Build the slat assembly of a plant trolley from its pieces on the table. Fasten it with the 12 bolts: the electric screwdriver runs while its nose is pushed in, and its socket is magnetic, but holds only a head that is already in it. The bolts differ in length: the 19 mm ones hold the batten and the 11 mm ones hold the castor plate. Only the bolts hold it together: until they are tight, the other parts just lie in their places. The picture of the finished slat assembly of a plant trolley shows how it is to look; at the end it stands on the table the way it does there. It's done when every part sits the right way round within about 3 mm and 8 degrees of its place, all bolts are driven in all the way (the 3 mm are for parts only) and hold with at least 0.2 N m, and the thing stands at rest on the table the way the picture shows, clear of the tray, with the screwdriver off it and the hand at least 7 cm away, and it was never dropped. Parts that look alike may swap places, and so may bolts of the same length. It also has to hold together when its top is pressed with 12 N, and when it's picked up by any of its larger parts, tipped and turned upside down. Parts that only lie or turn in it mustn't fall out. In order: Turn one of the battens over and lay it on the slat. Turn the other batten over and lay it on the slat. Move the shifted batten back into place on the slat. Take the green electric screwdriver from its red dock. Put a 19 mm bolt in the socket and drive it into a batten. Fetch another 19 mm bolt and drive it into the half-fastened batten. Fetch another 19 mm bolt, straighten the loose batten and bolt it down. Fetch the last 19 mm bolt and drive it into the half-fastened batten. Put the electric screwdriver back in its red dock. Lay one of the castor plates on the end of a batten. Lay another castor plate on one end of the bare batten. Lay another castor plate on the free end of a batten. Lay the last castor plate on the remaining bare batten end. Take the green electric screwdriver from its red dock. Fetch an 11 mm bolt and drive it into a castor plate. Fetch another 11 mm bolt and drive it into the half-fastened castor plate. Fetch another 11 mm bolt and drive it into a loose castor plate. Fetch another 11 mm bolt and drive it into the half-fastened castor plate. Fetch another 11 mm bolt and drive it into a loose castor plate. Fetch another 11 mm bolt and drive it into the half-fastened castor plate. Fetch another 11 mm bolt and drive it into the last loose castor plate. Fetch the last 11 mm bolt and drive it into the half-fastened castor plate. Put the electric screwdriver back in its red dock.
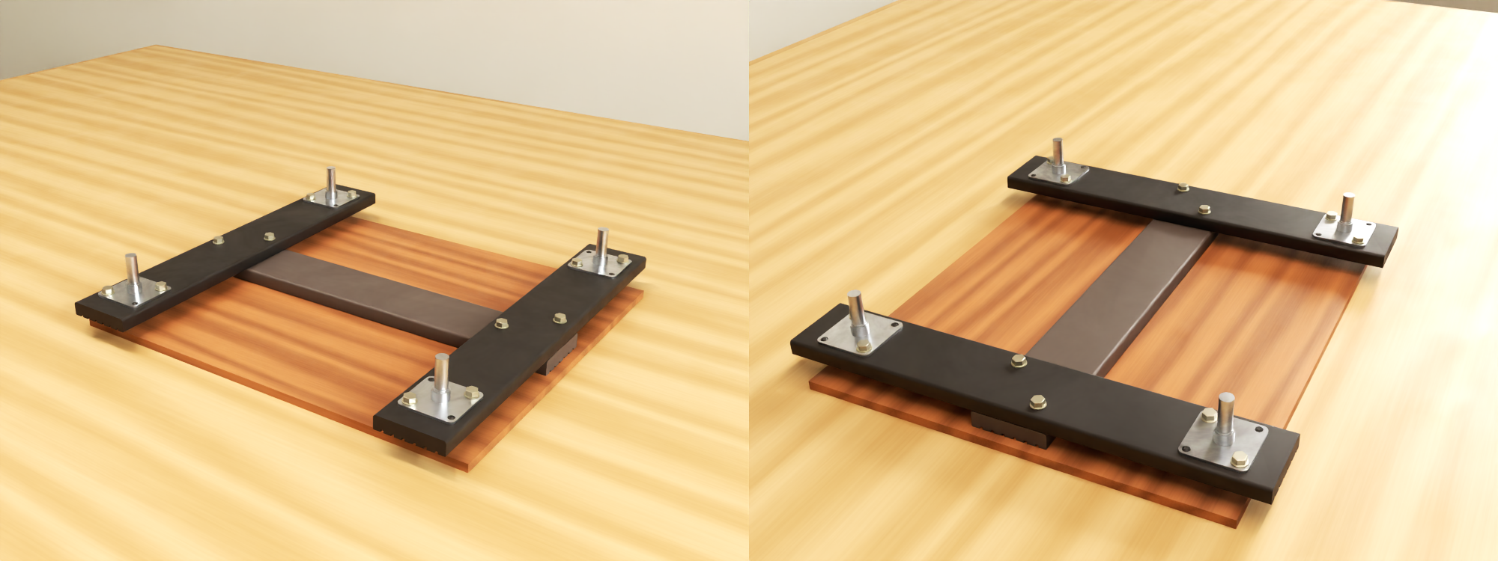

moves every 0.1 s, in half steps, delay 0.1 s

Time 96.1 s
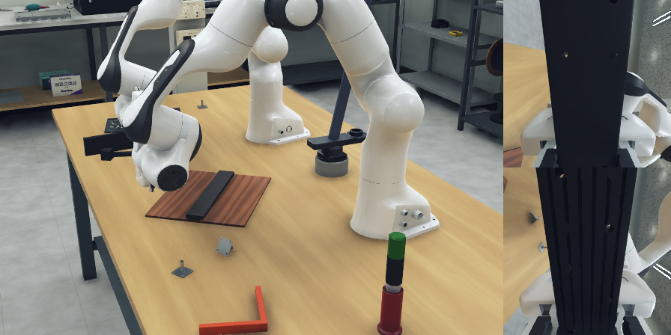C523 R430647656537500407500400500062e456555766 L421647652457500590500400500047e520555613

R495500511 L505500489
R489500526 L512502479496500499500
R481502548502500501500 L523506474484500499500
R476504569503500507500 L533516481470502498500
R479508586505504521500 L541526497452504498500
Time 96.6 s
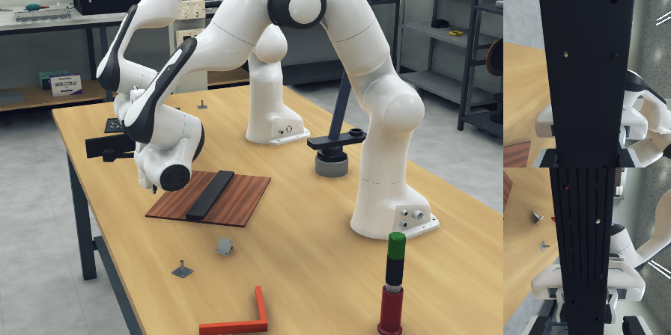C523 R428647662537500407500400500062e456554768 L423648648457505590500400505047e522553613

R487514596508508535500 L546534511439506496500
R495518601511508544500 L548536514433510497500
R501522603516508550500 L550538513433512495500
R501522606518506554500 L551538514434514493500
R501522606518504554500 L551536514432518492500
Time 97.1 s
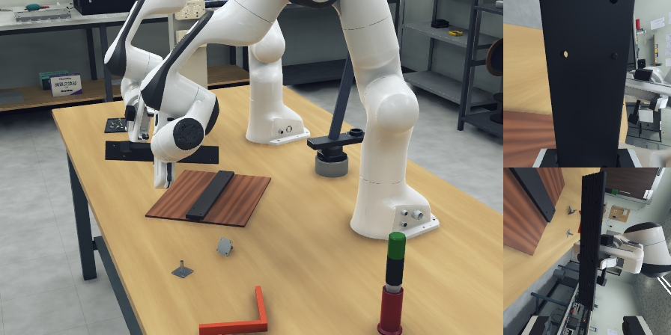C523 R425651688527519406533406490062e468544776 L436657649463551578500417555047e533544621

R500524608519500553500 L551536514434520490500
R501524606523498550500 L548534514436522487500
R500524608524496549500 L550536513437524485500
R501522606527494546500 L550536513439526486500e514500546
R501522603527492541500 L548534514443526484500e514502556
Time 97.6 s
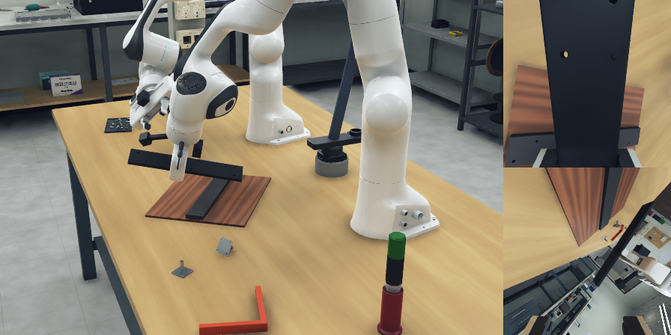C523 R425657717511546412573436476062e484536780 L450667652483590539508462592047e539541629

R498520604528490539500 L544534514448524483500
R501522606529488535500 L534548507462518485500
R502522609531486532500 L522562503477512491500
R502524609532486527500 L510562502489506495500e467532540
R500522608532484525500 L503552502
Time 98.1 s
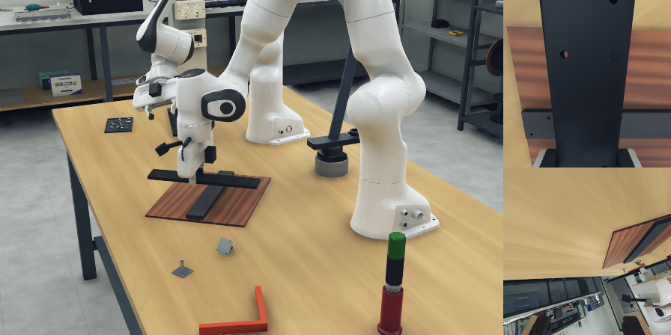C523 R426662746498568427592472472062e495533783 L460679654500600501524499597047e538544642

R500522608532482520500 L500540500
R499522609533482519500 L500528497
R499522609534482514500 L500512500
R499520609534482511500 L500502500
R501522610533482509500
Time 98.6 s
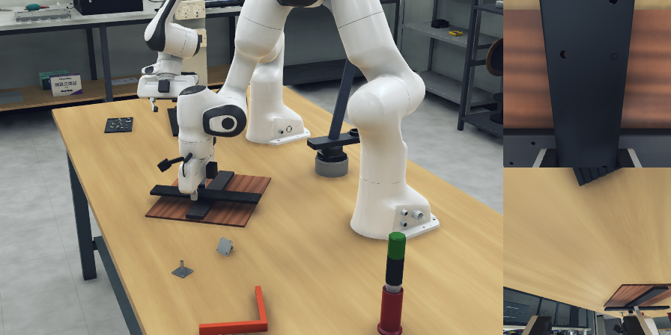C523 R426668775494585448599497484062e498532786 L460689654500600500525500597047e532550647

R504522610533484506500
R502520609532484503500
R501518610533482501500
R500520612533482499500
R501522610532482500500
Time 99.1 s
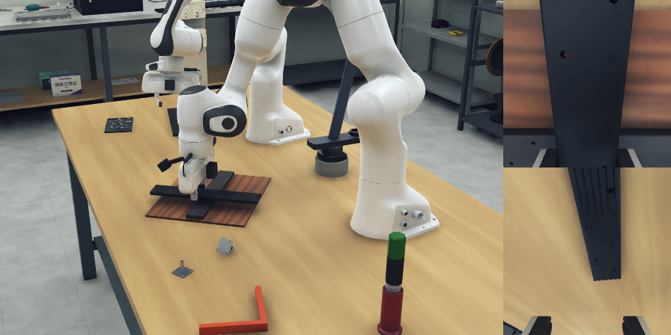C523 R426673804496596474600504501062e493533791 L460689654500600500525500597047e532550647

R502526609532482500500
R502532599528484498500
R499542570521490498500
R499548540513494499500
R499542516507496500500
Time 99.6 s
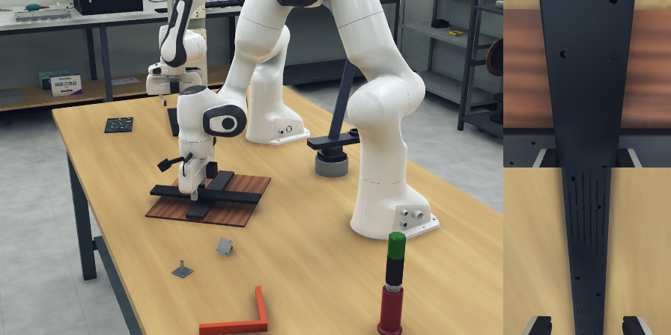C523 R427681830500600497599500517062e482537800 L460689654500600500524500597047e532550647

R498530506
hold
R500504500
R500500500
hold
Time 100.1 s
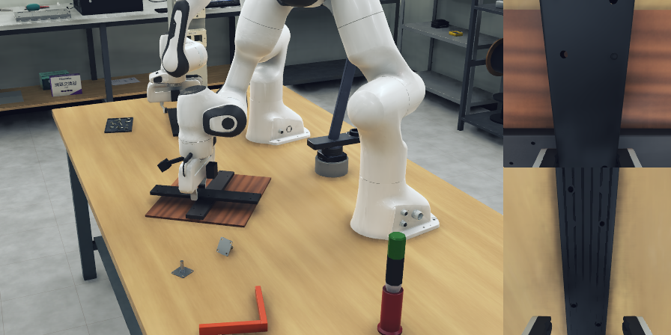C523 R427688833500600500598500519062e475541804 L460689654500600500525500597047e532550647

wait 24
L497500493
L494500484
L491502467
L488502455502500501500
L486504446
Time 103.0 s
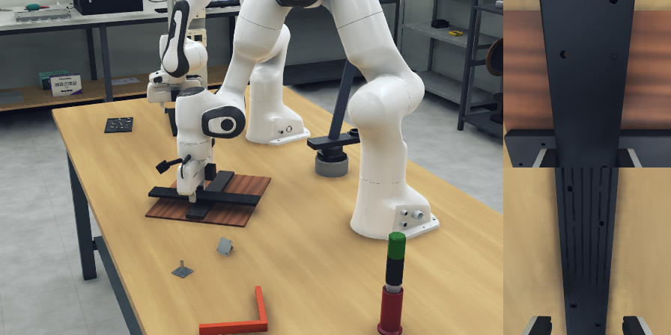C523 R427688833500600500598500519062e475541804 L459689651500600500525500597047e531550646

L486502446
L488502458499500502500
L492500470
L496500485
L499500492500500500500
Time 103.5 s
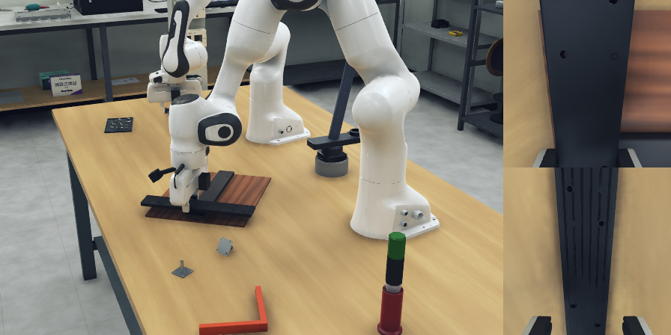C523 R427688833500600500598500519062e475541804 L456690638499600501525500597047e528551641

hold
hold
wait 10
L500500500
L500506500
L500514500
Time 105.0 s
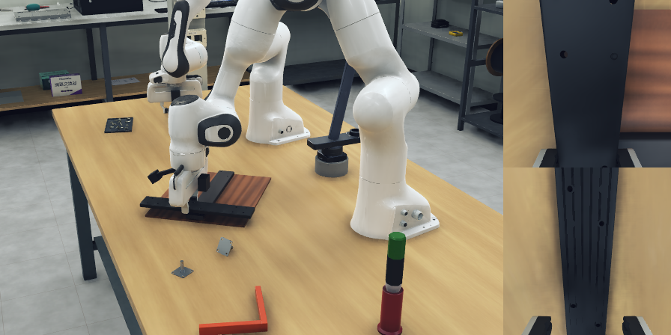C523 R427688833500600500598500519062e475541804 L455690637499600501525500597047e527551640

L500512500
hold
L500502500
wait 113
R500506500
R497514500500502500500
